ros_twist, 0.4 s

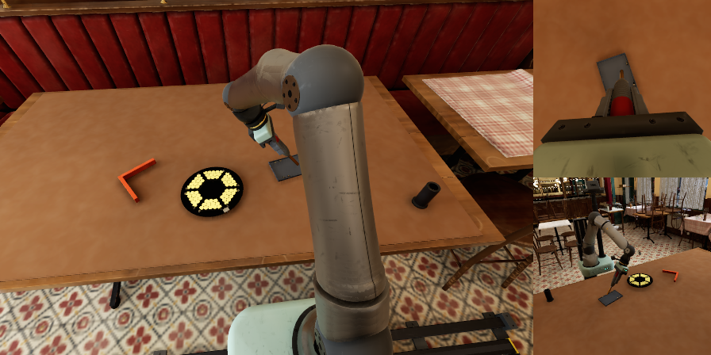R 571 33 119, 0 -53 -85, -100 1 0, 30. Base. Camera 9 141 651, 63 -7 -77, -12 -99 0

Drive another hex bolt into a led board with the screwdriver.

twist: {linear: {x: 0.026, y: 0.054, z: -0.053}, angular: {x: -0.65, y: 0.04, z: -0.25}}
gripper: {position: 0.000}
cmd_vel: {linear: {x: 0.000, y: 0.000}, angular: {z: 0.000}}
